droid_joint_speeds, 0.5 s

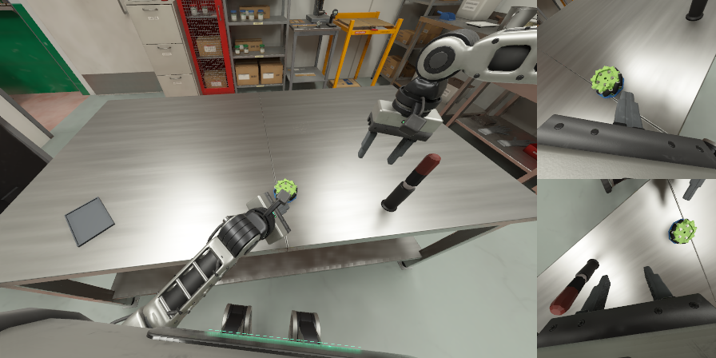R joints 116 46 -120 98 108 -75 -124, 464 -229 217, 1 5 -100, 19 98 5, 60. L joints -4 10 -41 121 -6 -59 163, 389 -15 65, 68 -42 -60, -71 -58 -40, 0. Torso joints 406. Base. Head 5 50. Camera 117 7 515, 64 6 -77, 9 -100 0

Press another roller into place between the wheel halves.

[-0.32, -0.43, 0.02, -0.13, -0.08, 0.36, 0.29, 0.35, 0.00, 0.00, 0.00, 0.01, 0.00, -0.01, 0.00, 0.99, -0.003, 0.000, 0.000, 0.000, 0.00, 0.00]
